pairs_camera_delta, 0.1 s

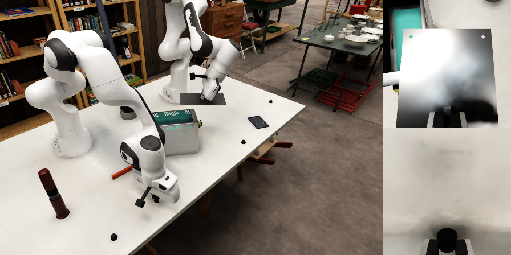R -139 278 1027, -1 81 59, -87 -29 39, 18. L 54 -156 1251, -48 72 51, -3 -59 81, 6. Camera 847, 0 -81 -58

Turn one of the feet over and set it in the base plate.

R: position x=+0 y=+0 z=+0 rotation rx=+0.0 ry=+0.0 rz=+0.0 grip=-3 | L: position x=-42 y=+14 z=-27 rotation rx=-0.7 ry=-2.0 rz=-1.6 grip=-6
